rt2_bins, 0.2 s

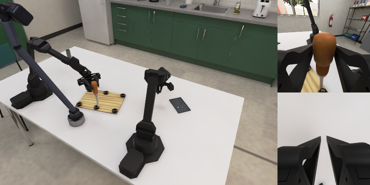R 449 -297 831, -3 51 -86, 89 41 21, 12. L 151 -58 961, -40 -91 -13, -91 41 0, 37. Camera -491 -757 1633, 68 40 -62, 52 -86 0

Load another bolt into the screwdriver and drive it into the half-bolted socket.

0 136 92 124 106 125 126 208 129 129 125 128 129 128 130
